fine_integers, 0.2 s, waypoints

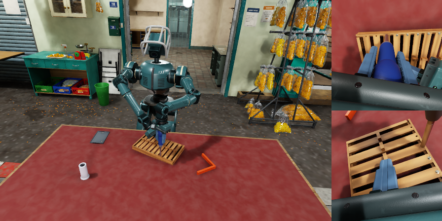R 510 171 825, 33 74 -59, 92 -40 0, 0. L 602 182 916, 2 -1 -100, -52 -85 -1, 35. Base. Camera 1544 399 1625, -87 -18 -47, -22 98 3
51023,17086,82467,-20373,-13327,-10330,0,60217,18162,91608,30246,-8463,360,3545,0,0,0

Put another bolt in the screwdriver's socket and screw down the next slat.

51052,17077,82434,-20326,-13341,-10299,0,60221,18166,90903,30142,-8554,288,0,0,0,0
